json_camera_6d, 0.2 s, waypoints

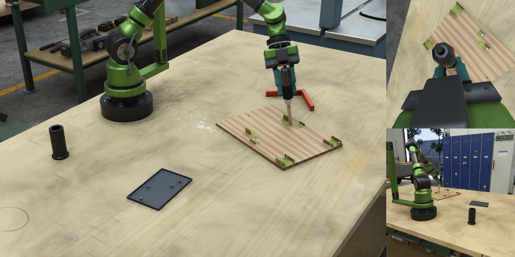R 269 -110 1464, 16 99 -4, -98 16 10, 28. Camera 1503, -2 -88 -48
{"arm": {"position": [0.269, -0.110, 1.464], "rotation": [-0.110, -0.024, -0.994, -0.982, 0.160, 0.104], "gripper": 0.028}}

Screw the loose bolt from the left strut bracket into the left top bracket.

{"arm": {"position": [0.269, -0.109, 1.465], "rotation": [-0.109, -0.025, -0.994, -0.981, 0.161, 0.104], "gripper": 0.000}}
